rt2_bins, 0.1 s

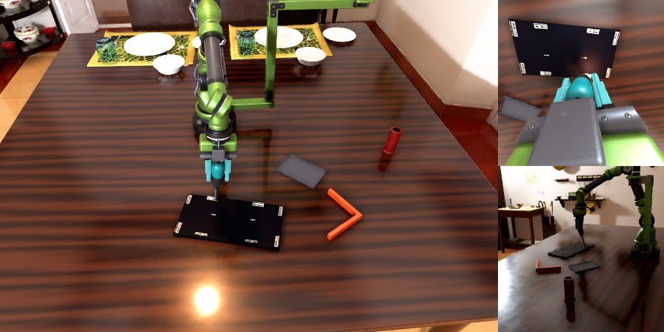R 424 12 159, 14 -7 -99, 1 -100 8, 40. Camera 1111 41 865, -71 6 -70, 9 100 0

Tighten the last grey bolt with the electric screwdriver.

0 124 127 129 131 120 128 175
